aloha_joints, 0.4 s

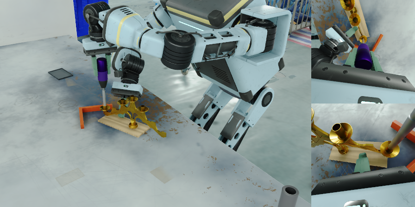R joints 79 27 -73 116 27 -66 42, 503 12 785, 53 47 -70, 66 -75 -1, 0. L joints 120 0 -74 69 83 -105 -32, 548 -37 955, 0 1 -100, 99 -17 0, 36. Torso joints 353. Base. Camera 1000 1012 1442, -48 -73 -48, -84 54 1
[2.102, 0.007, -1.299, 1.206, 1.451, -1.837, -0.554, 0.33, 1.387, 0.477, -1.266, 2.023, 0.470, -1.148, 0.726, 0.00, 0.353, 0.000, 0.000, 0.000]

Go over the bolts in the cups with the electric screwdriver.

[2.101, 0.005, -1.299, 1.202, 1.452, -1.838, -0.555, 0.00, 1.387, 0.478, -1.266, 2.022, 0.471, -1.147, 0.726, 0.00, 0.353, 0.000, 0.000, 0.000]
